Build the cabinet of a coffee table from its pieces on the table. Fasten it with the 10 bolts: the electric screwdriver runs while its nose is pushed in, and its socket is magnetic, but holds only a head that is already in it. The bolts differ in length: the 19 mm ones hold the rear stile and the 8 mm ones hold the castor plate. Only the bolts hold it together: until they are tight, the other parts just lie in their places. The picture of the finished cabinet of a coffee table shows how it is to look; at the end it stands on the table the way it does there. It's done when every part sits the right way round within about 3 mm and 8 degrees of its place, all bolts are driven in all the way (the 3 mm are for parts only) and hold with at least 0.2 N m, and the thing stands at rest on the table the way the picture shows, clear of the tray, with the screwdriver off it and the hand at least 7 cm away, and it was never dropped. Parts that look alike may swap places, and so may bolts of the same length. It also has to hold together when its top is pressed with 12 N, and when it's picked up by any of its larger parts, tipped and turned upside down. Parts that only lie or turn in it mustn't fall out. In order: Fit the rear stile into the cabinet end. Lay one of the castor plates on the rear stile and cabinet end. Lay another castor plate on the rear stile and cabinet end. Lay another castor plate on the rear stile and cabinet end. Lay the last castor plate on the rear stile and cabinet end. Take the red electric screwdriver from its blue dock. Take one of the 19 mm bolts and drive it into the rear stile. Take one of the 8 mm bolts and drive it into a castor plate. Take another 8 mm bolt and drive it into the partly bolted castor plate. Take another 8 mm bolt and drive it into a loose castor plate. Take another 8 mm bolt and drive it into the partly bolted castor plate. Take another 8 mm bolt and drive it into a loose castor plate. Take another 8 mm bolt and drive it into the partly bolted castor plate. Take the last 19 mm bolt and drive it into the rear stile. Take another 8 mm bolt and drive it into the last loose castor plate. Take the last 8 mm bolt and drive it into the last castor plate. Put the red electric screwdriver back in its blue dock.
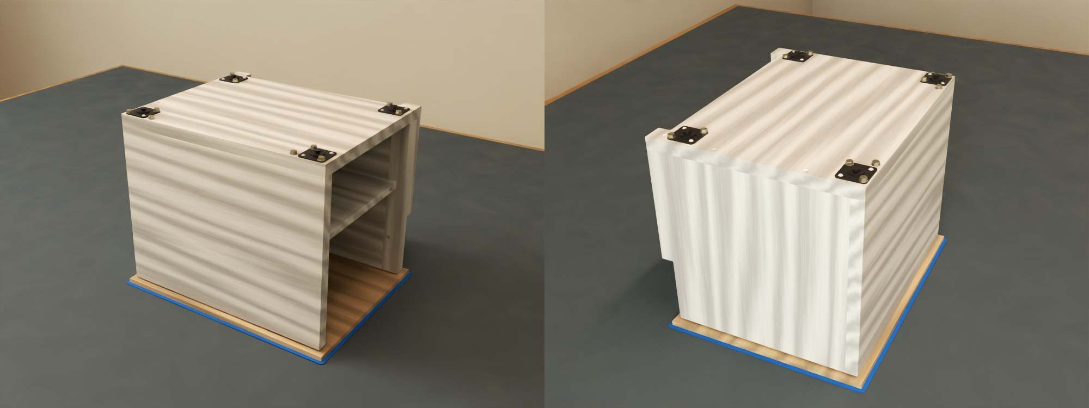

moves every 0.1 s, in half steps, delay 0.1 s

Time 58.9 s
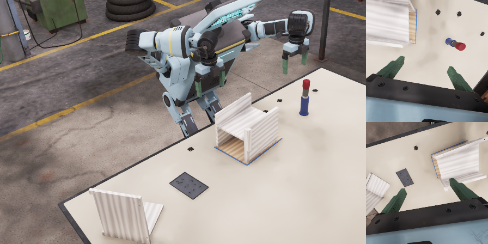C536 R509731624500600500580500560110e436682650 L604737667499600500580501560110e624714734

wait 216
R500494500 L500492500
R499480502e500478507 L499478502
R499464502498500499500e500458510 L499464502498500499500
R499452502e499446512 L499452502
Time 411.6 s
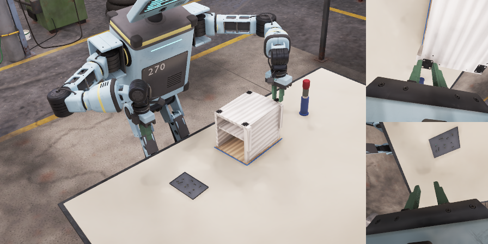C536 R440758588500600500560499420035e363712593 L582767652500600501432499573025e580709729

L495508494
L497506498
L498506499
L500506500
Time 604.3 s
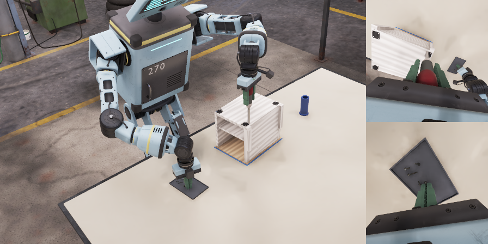C536 R477820576501600500593499537002e406742594 L546742614499600501438500422035e559692690

L497508500
L500510500
L500512500
L500512500
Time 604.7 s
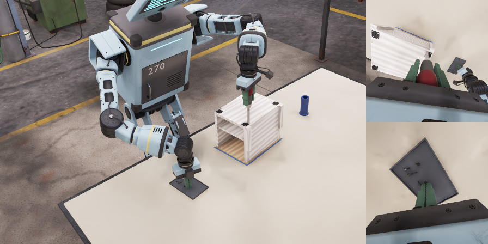C536 R477820576501600500593499537002e406742595 L546742614499600501438500422035e559692690

R500496500
R500486500
R507466507502508497500
R514448522507518490500
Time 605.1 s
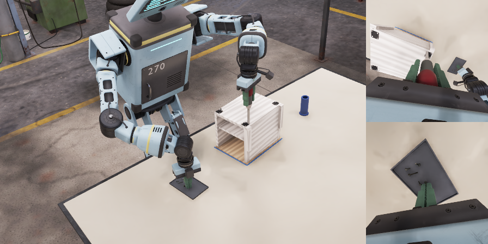C536 R477819576501600500593500537002e406742594 L546743614499600501438500422035e559692690

R523436539513532485500 L499508502
R533430556522548479500 L497508500
R541428567529556477500
R541428569532556479500 L498510499
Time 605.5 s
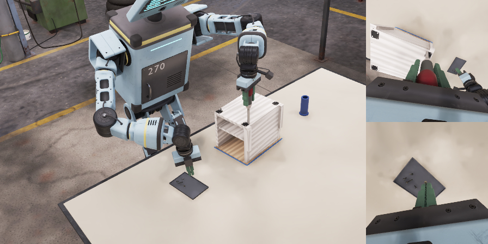C536 R483803586515598510598484507002e399740593 L546743614500600501438501421035e559692690

R538428570536554481500 L498510499502500501500
R538428570540554482500
R538428570543554484500 L501508498
R537430569547552487500
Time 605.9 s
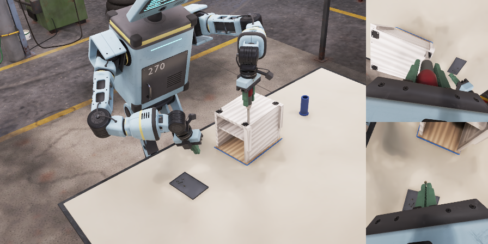C536 R491787602536589526588476460002e395741593 L546743614500600502438501421035e559692689

R537428569547548490500
R535430567547544492500
R533436561542536493500
R527448544531524495500
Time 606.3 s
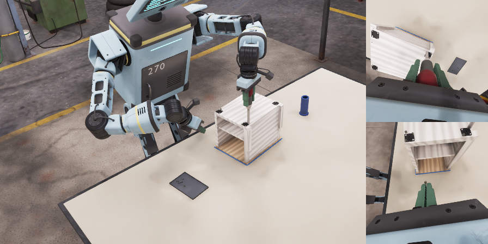C536 R499771618554574540566491426002e394744595 L546743614499600502438501421035e559692689

R520458527518512499500 L502508501
R515470513507504500500
R511482505 L500510503
hold
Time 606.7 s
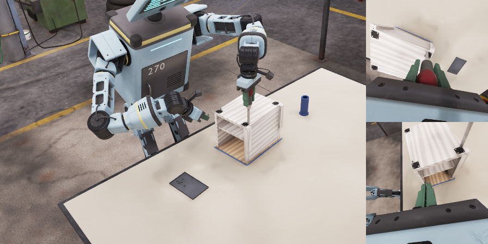C536 R503763623558569543560500420002e397743594 L546743614499600501438501421035e559692689

hold
hold
hold
L499508502
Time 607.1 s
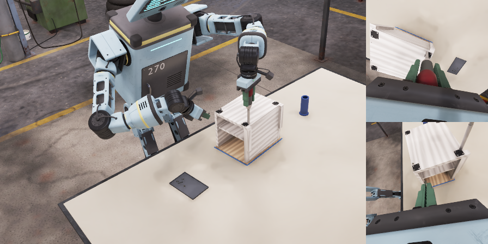C536 R503763623558569543560499420002e397744594 L546743614499600501438500421035e560692690

hold
L497508500
L498510499
hold
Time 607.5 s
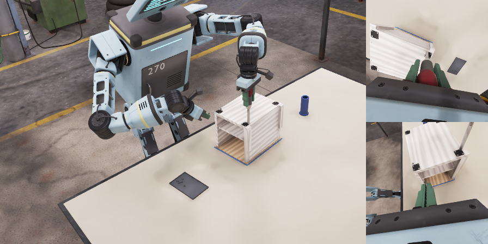C536 R503763623558569543560499420002e397744594 L546743614500600501438501421035e559692690

hold
L500508500
hold
hold
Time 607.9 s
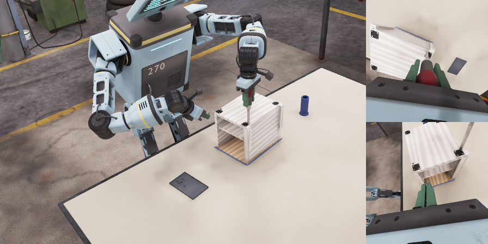C536 R503763623558569543560499420002e397744594 L546744614500600502438501421035e559692689

hold
L500510500
hold
hold
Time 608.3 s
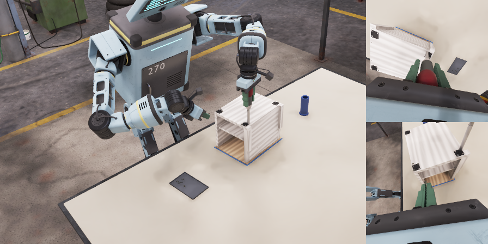C536 R503763623558569543560499420002e397743594 L546744614500600502438501421035e559692689

hold
L500510500
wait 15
L500508500
L500500500
L501492498
L501484498
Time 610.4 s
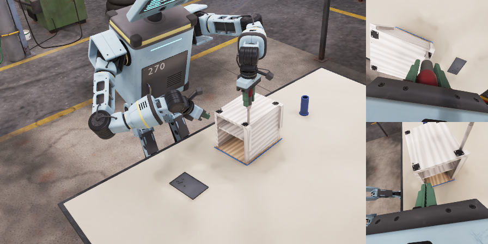C536 R503763623558569543560499420002e397744594 L546743614499600502438501421035e559692689

R500498500 L498472499
Re496494495 L492456504497500500500
L482456514495498506500
L460464531489496515500
